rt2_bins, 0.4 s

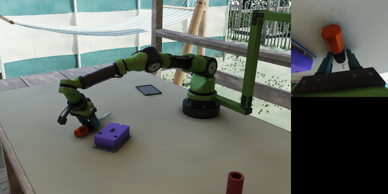R 495 -113 21, -44 -24 -87, 48 -88 -1, 46. Camera 923 906 548, -53 -77 -35, -83 56 1

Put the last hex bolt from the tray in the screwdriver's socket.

0 127 126 149 128 128 125 131
